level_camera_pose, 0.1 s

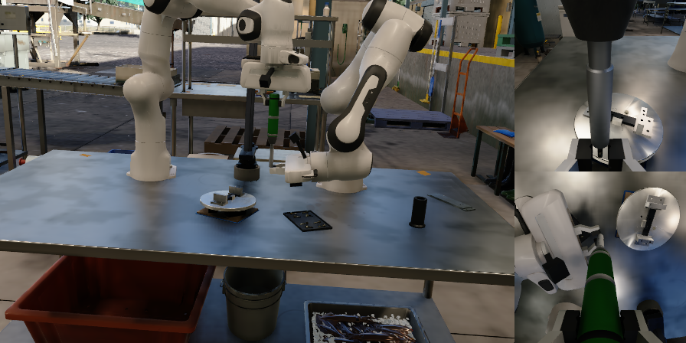R 56 193 1452, 0 100 1, -95 0 33, 30. L 66 393 1452, -99 11 7, 7 0 100, 11. Camera 1309, 1 27 96, 100 -4 0
R514548613500600501405500533030 L516598613401511507507500600011

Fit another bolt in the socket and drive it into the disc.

R509548614500600501406499533000 L520598613401511507507501600011
